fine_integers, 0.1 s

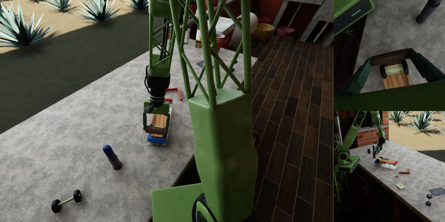R 431 180 156, -42 13 -90, 28 96 1, 95. Base. Head -8 48. Camera 18 184 740, 66 -9 -74, -14 -99 0
43095,17977,15621,-3809,-26661,-1017,9514,0,0,0,-1380,8381

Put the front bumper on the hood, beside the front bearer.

43106,17985,13317,-3828,-26575,-897,8571,-2,-5,0,-1363,8384
